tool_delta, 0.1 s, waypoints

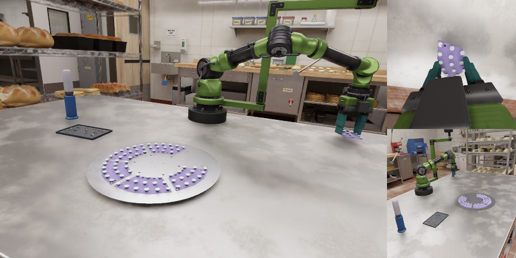R 571 229 786, 0 100 0, -100 0 1, 56. Camera 263, 2 30 95, 100 -5 0

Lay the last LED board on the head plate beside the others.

R517538485500500502498
